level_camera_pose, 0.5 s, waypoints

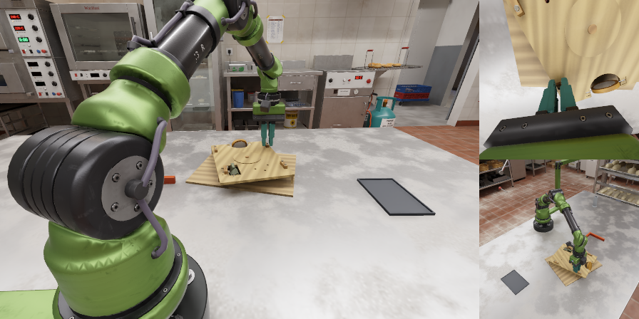R 87 255 680, 1 100 0, -100 1 4, 11. Camera 314, -1 43 90, 100 1 0
R522564420501600500400501504011

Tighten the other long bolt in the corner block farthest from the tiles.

R523564420501600500427501431011
